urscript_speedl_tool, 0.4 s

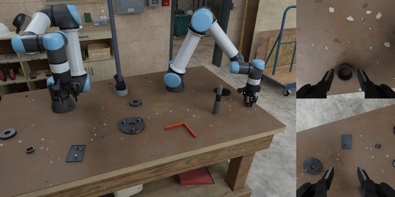R -380 522 848, 0 100 0, -100 0 -5, 56. L 670 797 1234, 0 100 0, -17 0 99, 56. Camera 825, -1 52 85, 100 1 0

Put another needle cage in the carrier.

speedl(in_tool([0.000, 0.000, 0.000, 0.00, 0.00, 0.00]), a=5) # right
rq_move(87) # right
speedl(in_tool([-0.001, 0.000, 0.005, 0.00, 0.00, 0.00]), a=5) # left
rq_move(87) # left
